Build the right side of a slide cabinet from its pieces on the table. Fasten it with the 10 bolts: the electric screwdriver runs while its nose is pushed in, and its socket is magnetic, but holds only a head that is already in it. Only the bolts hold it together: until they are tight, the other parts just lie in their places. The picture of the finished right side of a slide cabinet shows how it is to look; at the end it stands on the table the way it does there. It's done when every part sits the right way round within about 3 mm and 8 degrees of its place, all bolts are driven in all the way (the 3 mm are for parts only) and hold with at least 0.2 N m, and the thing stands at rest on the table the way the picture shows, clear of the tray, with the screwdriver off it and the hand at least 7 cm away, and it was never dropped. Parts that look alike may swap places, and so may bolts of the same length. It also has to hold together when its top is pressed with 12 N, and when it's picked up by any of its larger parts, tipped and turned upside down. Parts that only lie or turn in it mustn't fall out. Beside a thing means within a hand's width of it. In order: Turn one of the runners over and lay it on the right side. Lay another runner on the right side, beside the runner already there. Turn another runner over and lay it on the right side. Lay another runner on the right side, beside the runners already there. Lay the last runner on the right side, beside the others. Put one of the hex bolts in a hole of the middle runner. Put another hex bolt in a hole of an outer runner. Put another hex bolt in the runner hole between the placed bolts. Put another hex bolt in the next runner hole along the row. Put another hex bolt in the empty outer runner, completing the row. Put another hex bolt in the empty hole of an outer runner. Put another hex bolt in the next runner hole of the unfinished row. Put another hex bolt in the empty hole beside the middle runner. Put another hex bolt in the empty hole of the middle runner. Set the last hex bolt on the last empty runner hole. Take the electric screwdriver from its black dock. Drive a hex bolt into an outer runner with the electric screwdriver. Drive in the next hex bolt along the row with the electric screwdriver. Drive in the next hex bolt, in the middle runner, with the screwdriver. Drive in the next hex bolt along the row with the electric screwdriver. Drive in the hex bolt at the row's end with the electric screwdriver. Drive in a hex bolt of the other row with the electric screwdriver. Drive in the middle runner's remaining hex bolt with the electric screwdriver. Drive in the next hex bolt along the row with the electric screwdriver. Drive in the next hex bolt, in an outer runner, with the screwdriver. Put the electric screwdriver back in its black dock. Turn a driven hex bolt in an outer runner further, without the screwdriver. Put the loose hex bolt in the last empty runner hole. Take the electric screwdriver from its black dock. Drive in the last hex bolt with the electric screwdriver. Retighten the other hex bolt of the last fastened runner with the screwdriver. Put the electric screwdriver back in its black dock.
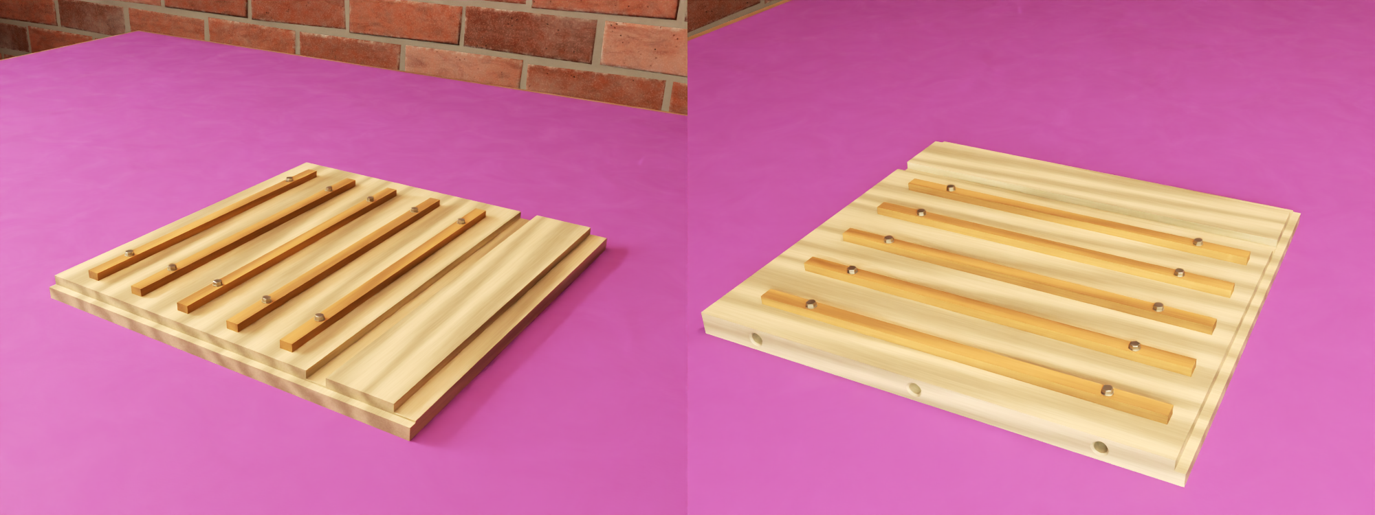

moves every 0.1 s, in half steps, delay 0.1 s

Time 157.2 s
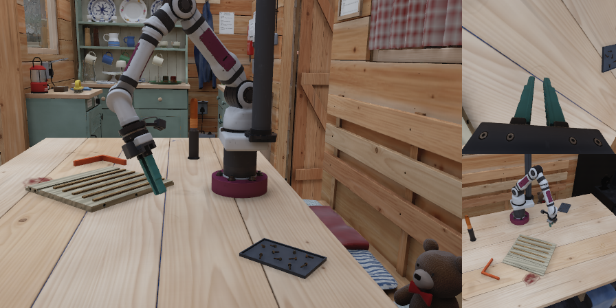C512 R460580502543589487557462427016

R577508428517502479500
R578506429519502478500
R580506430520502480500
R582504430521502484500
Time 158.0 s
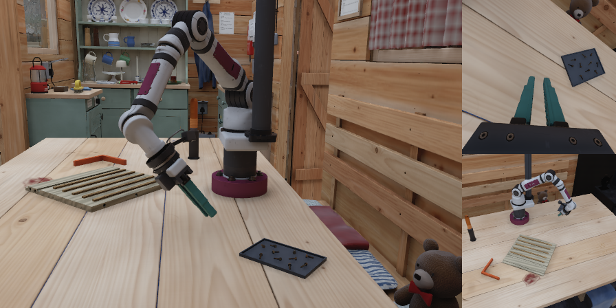C512 R493582473563577512547474416016

R588506438524502491500
R589504440525500493500
R584508444523500494500
R575512453522502495500
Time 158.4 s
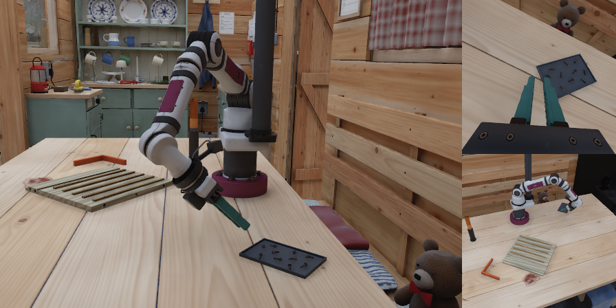C512 R513583459567569528547490412016

R559516465515502495500
R542518476510502498500
R524518485505502498500
R509516491
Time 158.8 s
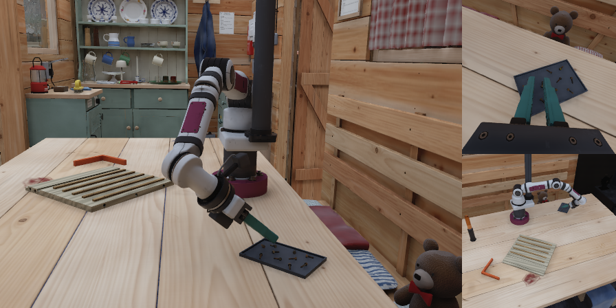C512 R523586453568564535547499411016

R501510497
hold
hold
hold
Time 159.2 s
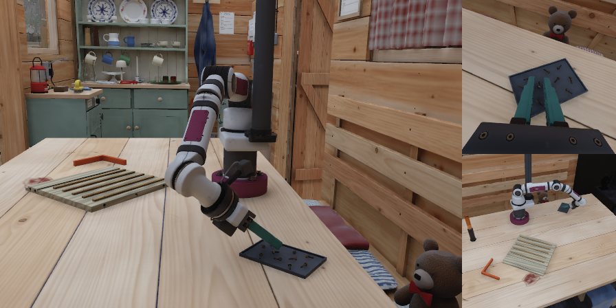C512 R525588452569563535546499411016

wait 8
R500500500500500500497
R502502499
R501506497500500500507
R499510498
